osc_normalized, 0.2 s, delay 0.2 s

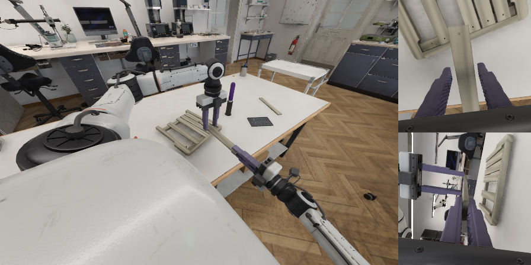R 448 278 899, 0 100 0, 0 0 -100, 9. L 449 449 916, 0 0 -100, 100 0 0, 46. Base. Head 55 42. Camera 118 69 1322, 43 61 -67, 82 -57 0

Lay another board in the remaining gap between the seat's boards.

[0.000, 0.000, 0.000, 0.000, 0.000, 0.000, 0.90, 0.000, 0.001, -0.006, 0.000, 0.000, 0.000, 0.29, 0.000, 0.000, 0.000, 0.000, 0.000]
